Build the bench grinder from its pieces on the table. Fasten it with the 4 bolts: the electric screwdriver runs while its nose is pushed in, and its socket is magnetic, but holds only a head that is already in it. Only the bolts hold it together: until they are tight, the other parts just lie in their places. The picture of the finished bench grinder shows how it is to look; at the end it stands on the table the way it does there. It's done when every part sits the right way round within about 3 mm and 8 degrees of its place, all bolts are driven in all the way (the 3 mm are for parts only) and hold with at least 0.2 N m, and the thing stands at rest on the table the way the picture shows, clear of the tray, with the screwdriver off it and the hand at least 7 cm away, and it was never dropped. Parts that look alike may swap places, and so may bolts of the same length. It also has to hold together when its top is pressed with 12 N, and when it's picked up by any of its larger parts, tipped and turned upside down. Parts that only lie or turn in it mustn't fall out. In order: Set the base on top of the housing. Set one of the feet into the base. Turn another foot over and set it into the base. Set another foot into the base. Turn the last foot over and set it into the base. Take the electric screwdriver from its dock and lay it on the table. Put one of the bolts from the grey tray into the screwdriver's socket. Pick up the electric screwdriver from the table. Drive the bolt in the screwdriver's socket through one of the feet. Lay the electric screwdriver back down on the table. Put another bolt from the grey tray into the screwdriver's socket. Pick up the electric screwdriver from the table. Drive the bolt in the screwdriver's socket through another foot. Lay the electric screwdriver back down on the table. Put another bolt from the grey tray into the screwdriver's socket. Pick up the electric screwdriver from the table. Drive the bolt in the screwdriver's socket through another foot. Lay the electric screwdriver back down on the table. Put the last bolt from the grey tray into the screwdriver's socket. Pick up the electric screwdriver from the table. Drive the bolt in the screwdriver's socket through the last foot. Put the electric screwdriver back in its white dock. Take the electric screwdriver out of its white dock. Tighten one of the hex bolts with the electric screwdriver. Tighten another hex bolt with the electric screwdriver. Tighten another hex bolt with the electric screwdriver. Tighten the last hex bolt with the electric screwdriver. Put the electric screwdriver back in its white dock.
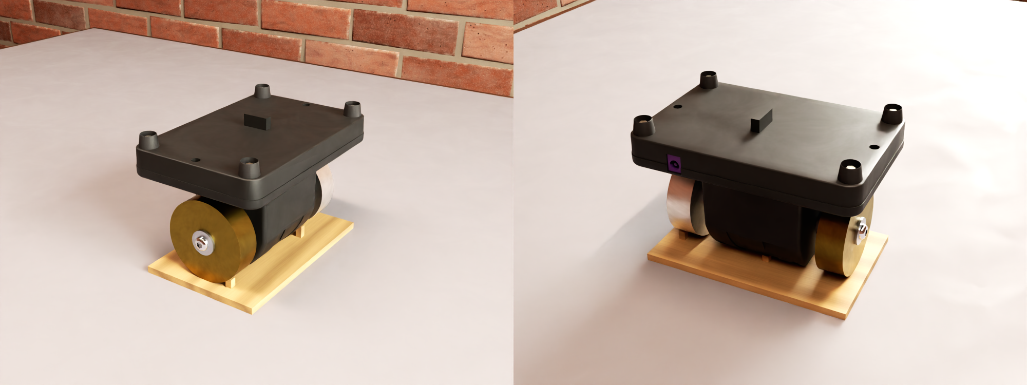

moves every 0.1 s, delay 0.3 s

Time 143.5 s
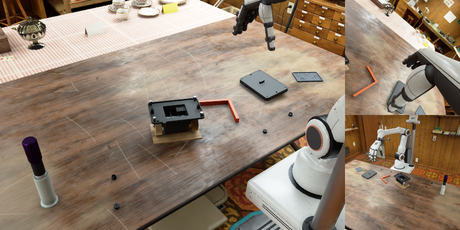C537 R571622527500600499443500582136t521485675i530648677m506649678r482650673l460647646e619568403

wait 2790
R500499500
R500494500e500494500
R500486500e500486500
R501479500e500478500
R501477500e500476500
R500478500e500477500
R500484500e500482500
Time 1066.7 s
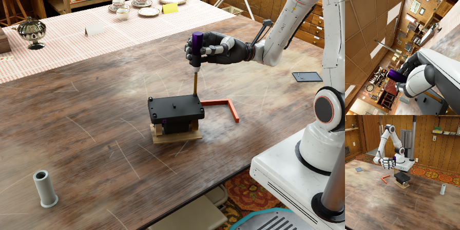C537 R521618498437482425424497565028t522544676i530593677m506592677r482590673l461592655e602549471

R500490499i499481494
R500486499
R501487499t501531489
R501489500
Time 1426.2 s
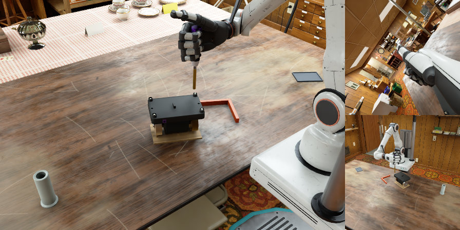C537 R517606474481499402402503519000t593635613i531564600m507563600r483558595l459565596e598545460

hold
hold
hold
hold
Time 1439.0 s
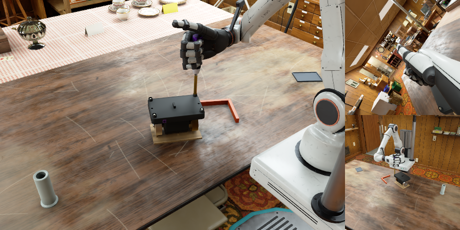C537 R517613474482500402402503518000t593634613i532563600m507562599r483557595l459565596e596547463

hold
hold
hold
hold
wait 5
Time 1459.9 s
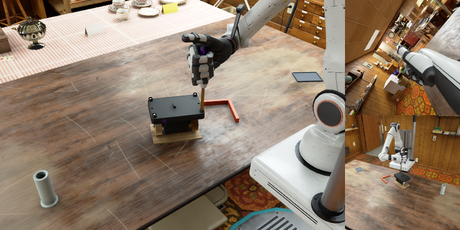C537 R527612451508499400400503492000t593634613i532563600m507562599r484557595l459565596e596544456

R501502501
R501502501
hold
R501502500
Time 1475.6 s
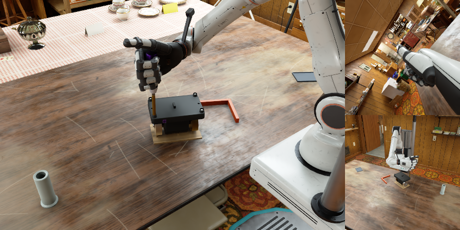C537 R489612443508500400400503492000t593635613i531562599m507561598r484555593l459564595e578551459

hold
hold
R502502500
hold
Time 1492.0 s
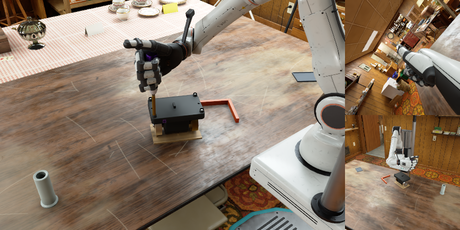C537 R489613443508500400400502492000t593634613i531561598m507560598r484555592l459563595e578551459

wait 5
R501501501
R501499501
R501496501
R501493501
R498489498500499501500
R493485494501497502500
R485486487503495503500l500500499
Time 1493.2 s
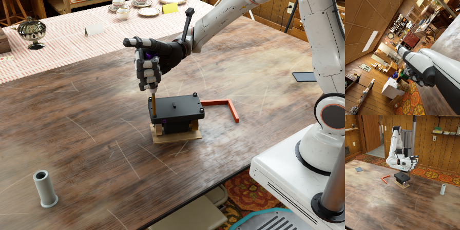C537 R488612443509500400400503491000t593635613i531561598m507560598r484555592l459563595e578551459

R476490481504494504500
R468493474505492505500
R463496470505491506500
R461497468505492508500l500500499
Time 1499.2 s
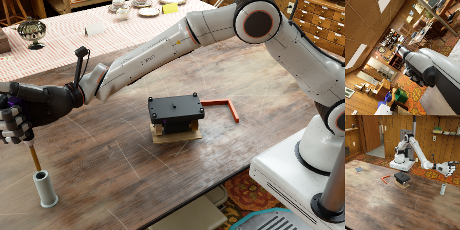C537 R410609382483498402402502517000t593635613i531561598m507560597r484555591l459563594e547568434

R502527500
R502530500
R501532500
R501531500
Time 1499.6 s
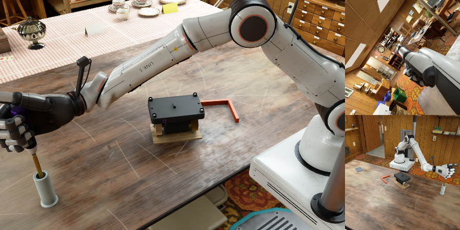C537 R410617382483499402402502517000t593635613i531561598m507560597r484555591l459563594e545571435

R502526500
R502519500
R501509500
hold
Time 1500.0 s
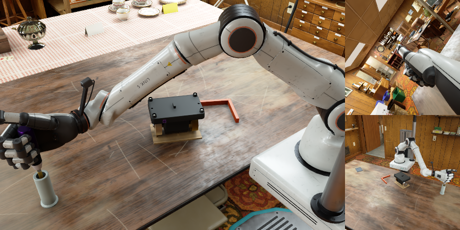C537 R410632382483498402402502517000t593635613i531561598m507560597r484555591l459563594e540577435

hold
R502498500
hold
hold
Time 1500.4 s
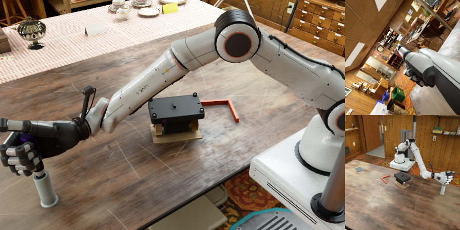C537 R410636383483498402402502517000t593635613i531561598m507560597r484555591l459563594e538580435

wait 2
R502499499
R502501499
R501502499
R501502500
R502502500
R502502500
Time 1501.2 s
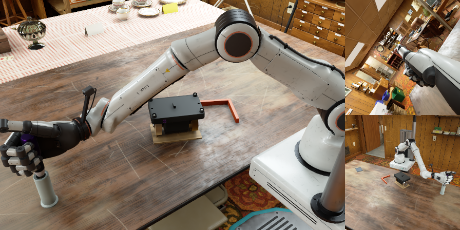C537 R410637382483498402402502517000t593635613i531561598m507560597r484555591l459563594e537581435

R501502500
R501502499
hold
R502500500
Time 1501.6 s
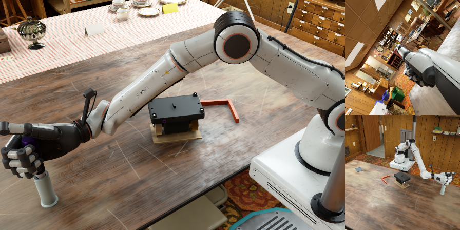C537 R410638382483498402402502517000t593635613i531561598m507560597r484555591l459563594e537581435

R502499500
hold
hold
hold
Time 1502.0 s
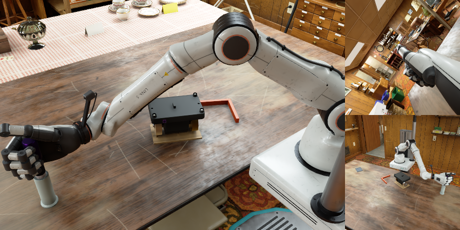C537 R410639382483498402402502517000t593635613i531561598m507560597r484555591l459563594e536582435

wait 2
R501499500500500501500i501501497m501502497r500501498
Ri500504510m500507513r500504514l500504510
Ri500525536m500530548r499530547l498518527
R501498499500500500500i501550547m500552556r498551554l496531531
Rt499501500m500549538r498548536
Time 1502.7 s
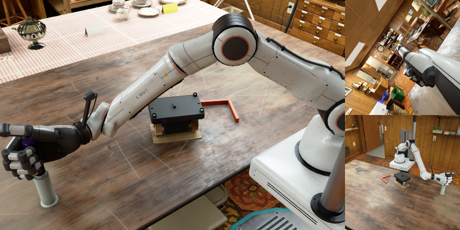C537 R410639383483498402402501517000t593635613i531562601m507562601r484555595l460564597e536583435

Ri501526512m500529512r498526510l498514507
Ri501509503m500511502r499510502l499506502
Rm500504501
hold
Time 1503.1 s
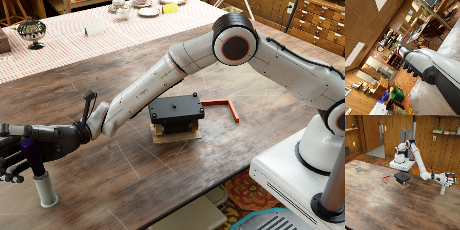C537 R410639382483498402402501517000t592636613i532610648m507615657r482607649l456594628e536582435

hold
hold
hold
Rt499501500
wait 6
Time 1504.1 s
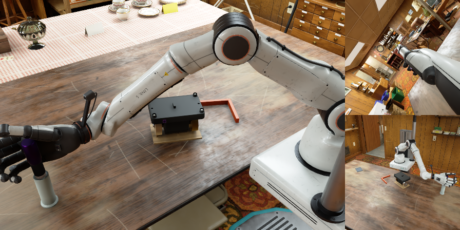C537 R410639382483499402402501517000t592636613i533614649m507619658r481611650l455597629e536582435

Rt498500500
hold
hold
hold
Rt501500500
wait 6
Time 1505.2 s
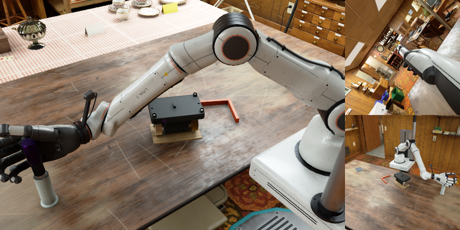C537 R410639382483499402402501517000t591636613i533614649m507619658r481611650l455597629e536582435

hold
R501499501
R501499502
R501499505
R500499508t501500500
R499498511499500500500
R499497513
R499498515t499500500
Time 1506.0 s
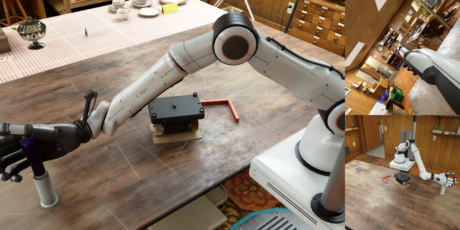C537 R409639384483498402402501517000t591636613i533614649m507619658r481611650l455597629e536583436

R498498516
R497498519
R498498523
R501499526
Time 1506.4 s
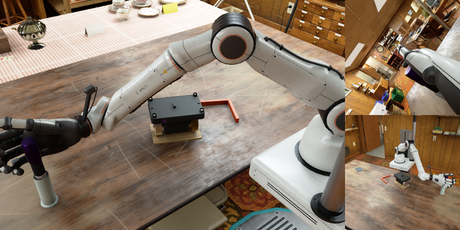C537 R408639391483498402402502517000t591636613i533614649m507619658r481611650l455597629e536584439

R503500530
R505500533
R506499534
R506497533
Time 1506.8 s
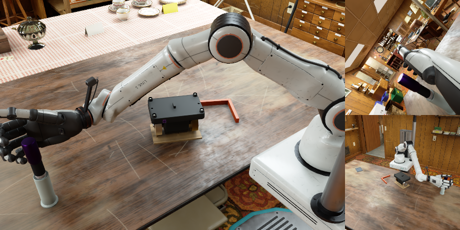C537 R408639401483498402402502517000t591636613i533614649m507619658r481611650l455597629e536585443

R506494528
R505486522
R504479516
R503475508
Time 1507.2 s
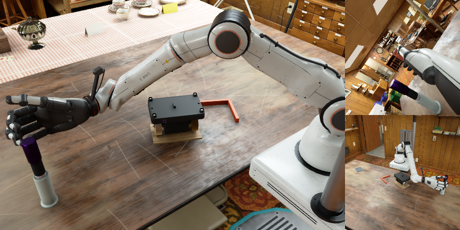C537 R410638417482498402402502518000t591636613i533614649m507619658r481611650l455597629e537586451

R501473504
R501477501
R501484500
R501491499
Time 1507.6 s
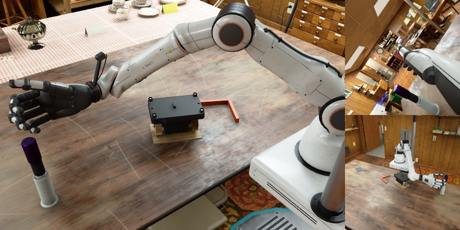C537 R411630421483498402402502517000t591636613i533614649m507619658r481611650l455597629e540582453

hold
R502498500
hold
hold
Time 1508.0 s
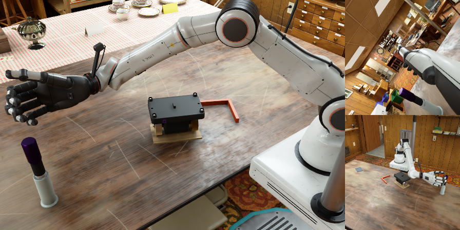C537 R411624421483498402402502517000t591636613i533614649m507619658r481611650l455597629e541579452

hold
hold
hold
hold
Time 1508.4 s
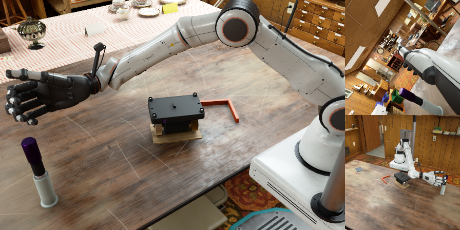C537 R411624421483498402402502517000t591636613i533614649m507619658r481611650l455597629e541579452

hold
hold
hold
hold
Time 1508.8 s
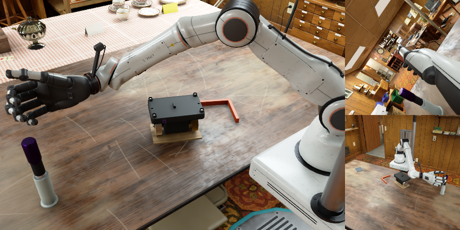C537 R411624421483498402402502517000t591636613i533614649m507619658r481611650l455597629e541579452

hold
hold
hold
hold
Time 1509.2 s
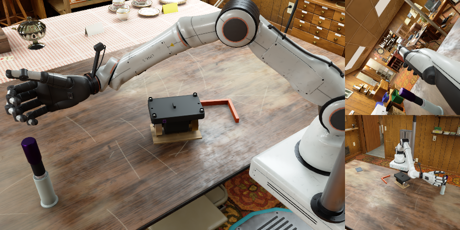C537 R411624421483498402402502517000t591636613i533614649m507619658r481611650l455597629e541579452

done
